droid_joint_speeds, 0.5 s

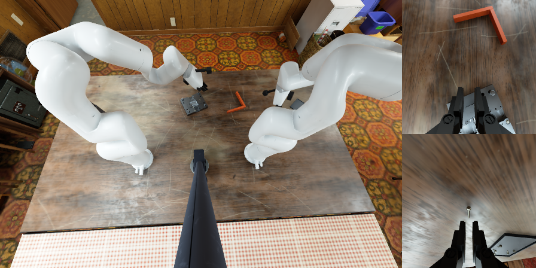R joints -18 1 -7 150 -33 38 130, 348 -524 48, -20 -27 -94, 79 -61 0, 9. L joints -8 15 48 128 42 25 -89, 448 -45 138, 0 -58 -82, -100 0 0, 15. Camera -104 -3 782, 36 -2 -93, -5 -100 0

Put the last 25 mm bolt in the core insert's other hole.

[0.00, 0.09, -0.01, 0.00, -0.05, -0.08, 0.06, 0.89, 0.00, 0.00, 0.00, 0.00, 0.00, 0.00, 0.00, 0.83]
